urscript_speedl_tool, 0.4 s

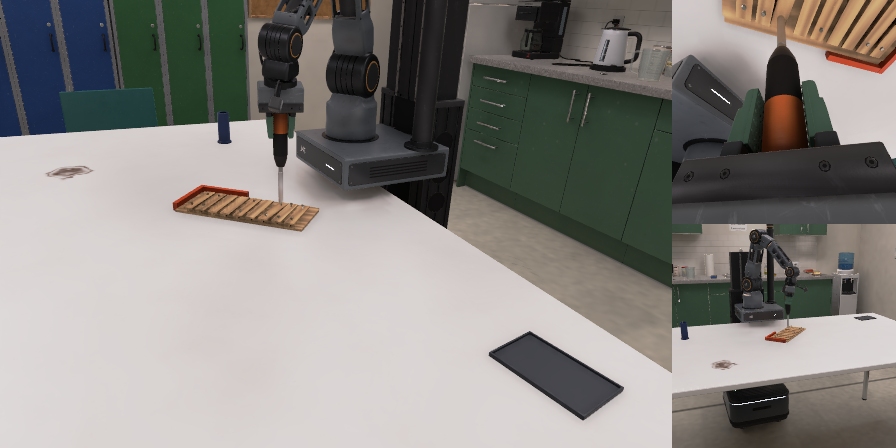R -114 275 1108, -3 99 14, -98 0 -18, 33. Base. Camera 469, 1 41 91, 100 -3 0

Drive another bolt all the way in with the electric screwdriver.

speedl(in_tool([-0.006, -0.001, -0.023, 0.00, 0.00, 0.00]), a=5)
rq_move(255)
set_base([0.000, 0.000, 0.000])
